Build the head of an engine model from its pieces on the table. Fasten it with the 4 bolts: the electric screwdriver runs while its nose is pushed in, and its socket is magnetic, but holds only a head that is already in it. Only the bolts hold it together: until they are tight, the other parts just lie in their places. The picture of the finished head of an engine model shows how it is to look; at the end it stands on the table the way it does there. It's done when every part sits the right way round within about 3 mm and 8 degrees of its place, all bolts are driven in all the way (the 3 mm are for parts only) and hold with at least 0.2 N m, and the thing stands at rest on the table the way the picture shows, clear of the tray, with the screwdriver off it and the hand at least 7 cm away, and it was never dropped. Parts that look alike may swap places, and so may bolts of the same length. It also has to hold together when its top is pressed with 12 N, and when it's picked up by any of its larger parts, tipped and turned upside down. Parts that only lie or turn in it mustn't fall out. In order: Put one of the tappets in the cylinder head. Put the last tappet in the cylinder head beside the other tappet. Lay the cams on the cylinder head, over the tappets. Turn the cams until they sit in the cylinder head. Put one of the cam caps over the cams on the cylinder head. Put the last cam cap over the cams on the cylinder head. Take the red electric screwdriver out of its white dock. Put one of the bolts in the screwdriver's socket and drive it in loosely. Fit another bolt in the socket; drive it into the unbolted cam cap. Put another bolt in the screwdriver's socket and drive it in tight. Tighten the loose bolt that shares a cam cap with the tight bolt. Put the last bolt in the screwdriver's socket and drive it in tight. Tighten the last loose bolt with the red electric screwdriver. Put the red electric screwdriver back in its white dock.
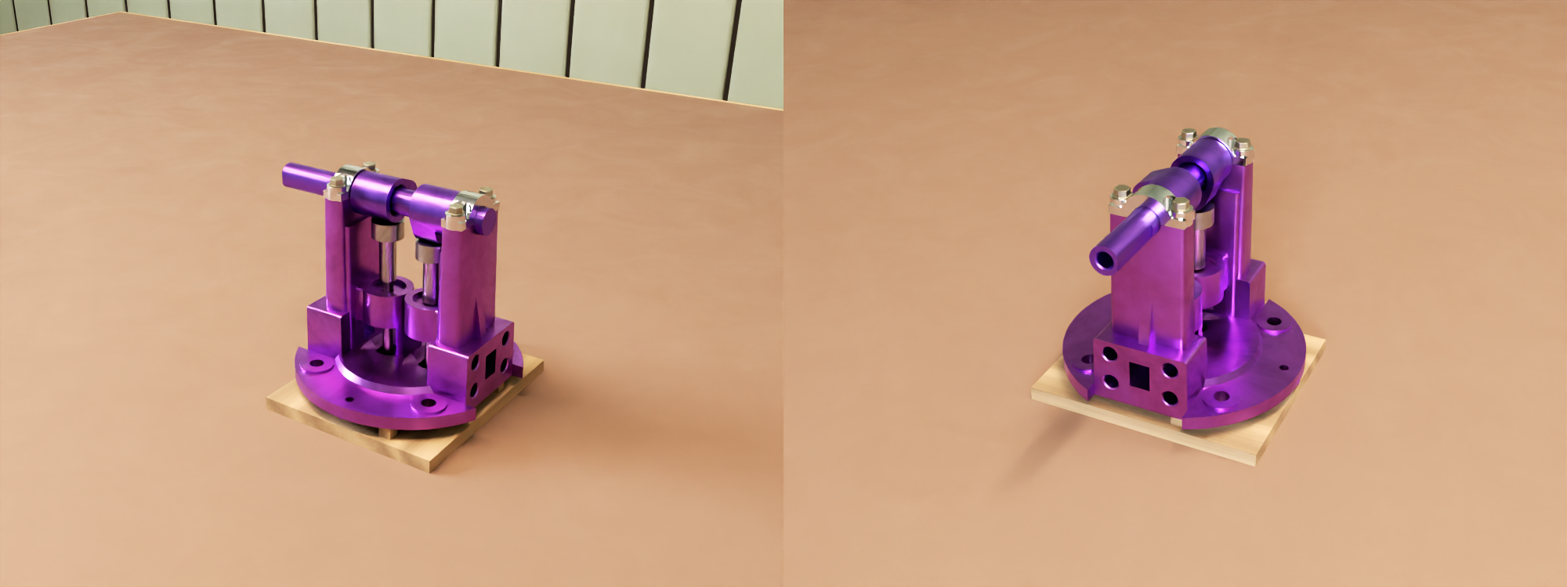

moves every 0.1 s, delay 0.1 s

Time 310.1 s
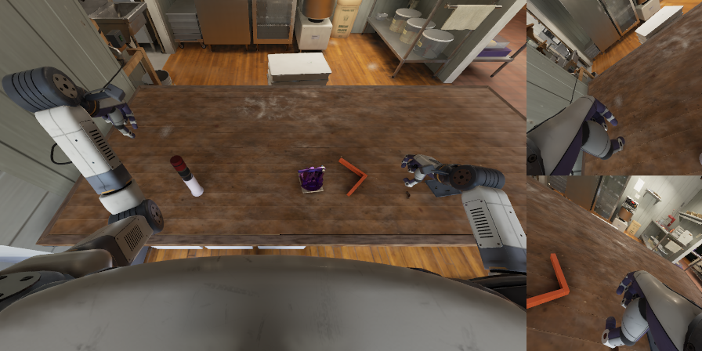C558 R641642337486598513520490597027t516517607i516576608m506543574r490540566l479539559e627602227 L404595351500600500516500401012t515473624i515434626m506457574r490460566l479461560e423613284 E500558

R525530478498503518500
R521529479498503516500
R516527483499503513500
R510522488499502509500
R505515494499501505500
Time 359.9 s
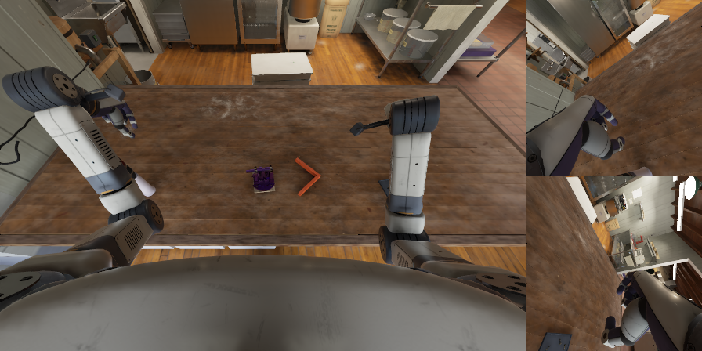C558 R608596350555583508512483598027t516517606i516576607m506544574r490541566l479539560e595618269 L404595351500600500516500401012t515473624i515434626m506457574r490460566l479461560e423613284 E500558

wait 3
Lt500501500i500498500m500500501
Lt500510502i500487502m500501511r500500503l500500502
Lt500525502i501474502m498487535r499497528l502504514
Lt500532500i504467499m497457548r496470552l499488540
Lt500530497i503476497m496445538r496444551l494454546
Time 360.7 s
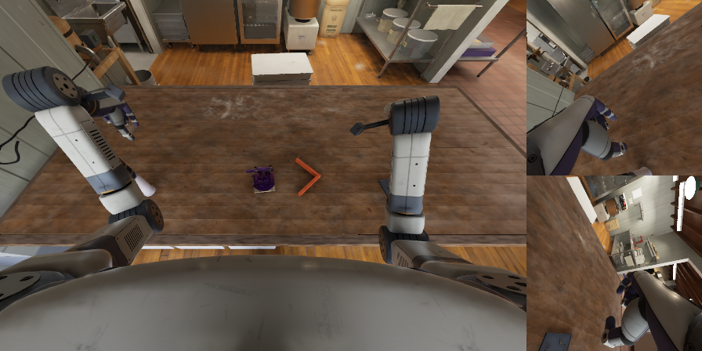C558 R608596350555583508512483598027t516517606i516576607m506544574r490541566l479539560e595618269 L404595351500600500516500401039t515488627i516414628m505454598r490461582l480464568e423613284 E500558

Li505486497m500454517r498436527l491433527
Li503494498m501475502r501464505l492446503
Lm501487499r501483497l498474493
Lr500494498l500492496
Lm500496500r500495499
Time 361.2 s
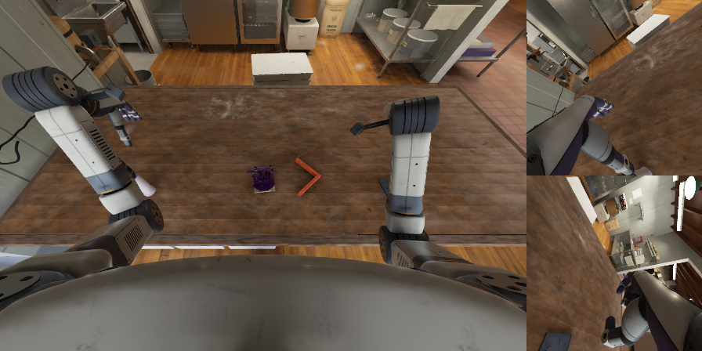C558 R608596350555583508512483598027t516517606i516576607m506544574r490541566l479539560e595618269 L404595351500600500516500401096t515512623i521395624m504396625r487397622l471397603e423613284 E500558

hold
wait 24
R500502500500500501500 L500498500500500499500
R501505500499500504500 L499496499499501497500
R501508500499500508500 L497492499499502494500e483492501
R501509501499500511500 L496487499498503491500e463486495
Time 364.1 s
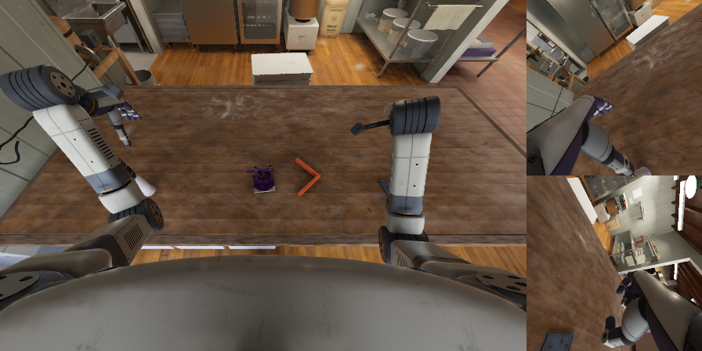C558 R608597350553584507513483598027t516517606i516576607m506544574r490541566l479539560e595618269 L404595351502600500516499401096t515512623i521395624m504394625r487393621l472397603e423612285 E500558

R501503500498500513500 L494484498497503488500e453480491
R501494500498500514500 L492482497497503486500e456477491
R502491501498500512500 L490480495497504484500e462476493
R502491501498500509500 L488479493497505482500e468477493
R501493500499500505500 L485482491497505481500e474481492
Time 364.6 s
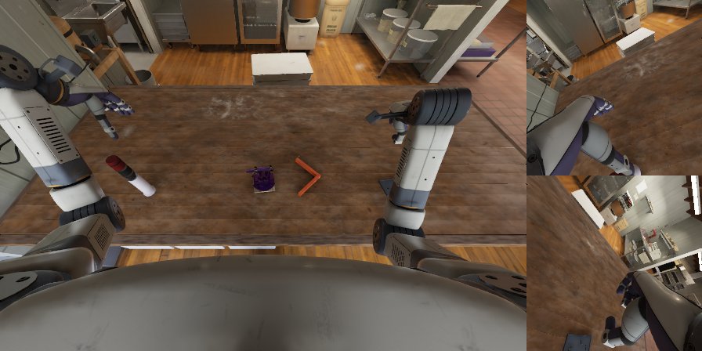C558 R608597350533594505516489598027t516517606i516576607m506544574r490541566l479539560e592617274 L401586350523597494508491401096t515512623i521395624m504394625r488393621l472397603e402602282 E500558

L482487489497504481500e478485490
L481495488498504482500e481491486
L480502488498504482500e481494481
L482510488498504482500e483497478
L484515488498504481500e486499476
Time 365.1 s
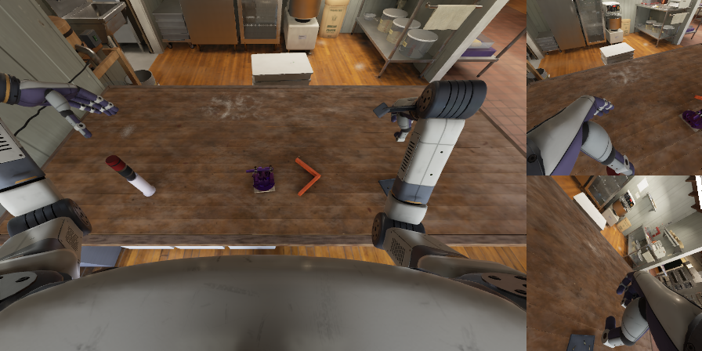C558 R608595350528596504516491598027t516517606i516576607m506544574r490541566l479539560e592616276 L393581344553583486496486401096t515512623i521395624m504394625r488393621l472397603e390595275 E500558

L486519489499504481500e489501476
L488522490499503481500e490501478
L490525491499503481500e492502480
L492525492499503482500e494501484
L494526493499503482500e496501487
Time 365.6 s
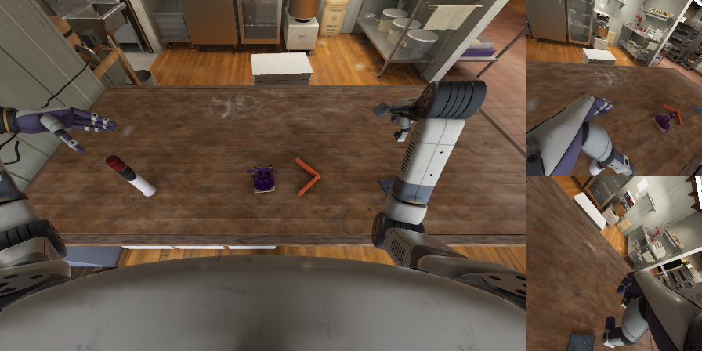C558 R608595350528596504516491598027t516517606i516576607m506544574r490541566l479539560e592616276 L387590338578559479484487402096t515512623i521395624m504394625r488393621l472397603e384595263 E500558

L496526495500502482500e497501490
L498528495500502481500e500502494
L498528495499501481500
L500529495499501481500
L502529496500501482500
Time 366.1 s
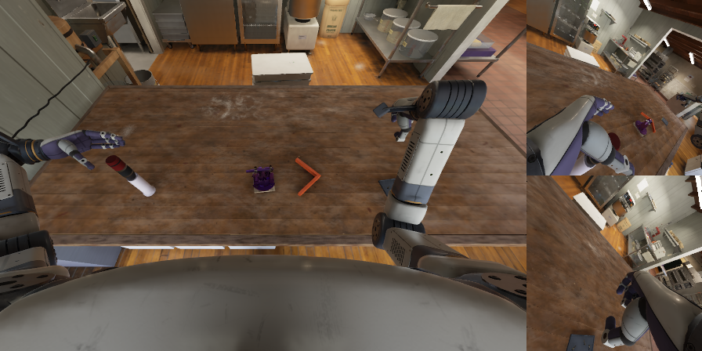C558 R608595350529596504516491598027t516517606i516576607m506544574r490541566l479539560e592616276 L385603334592529475476493403096t515512623i521395624m504394625r488393621l472397603e383596260 E500558

L506525496500501484500
L512521494500501487500
L520514493500501492500
L527508492500500496500
L528502492
